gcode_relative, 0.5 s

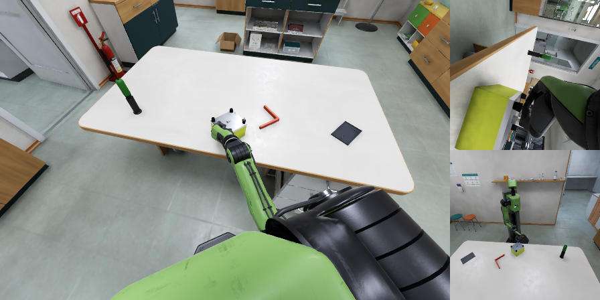R 577 -215 878, 71 -59 -38, 65 76 1, 0, tips 18 40 106, 19 53 107, 7 43 69, -10 41 62. Base. Head -22 56. Camera 116 -27 1435, 52 -21 -83, -38 -93 0

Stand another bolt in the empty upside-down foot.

G91 G1 X-1.3 Y0.3 Z-0.5 A-2.8 B-3.0 C1.1 S0.0
